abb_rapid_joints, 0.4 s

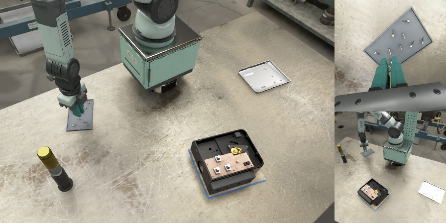R joints 87 47 5 127 -30 7 -87, 46 -390 60, 0 0 -100, -56 83 0, 10. Camera 662 -489 829, -46 40 -80, 57 82 8
MoveAbsJ [87.0,47.2,4.9,127.1,-30.1,7.0,-87.5], vmax, fine, tool0;
g_MoveTo 10.2;

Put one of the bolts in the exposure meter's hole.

MoveAbsJ [88.2,48.2,4.8,126.2,-30.4,7.0,-87.9], vmax, fine, tool0;
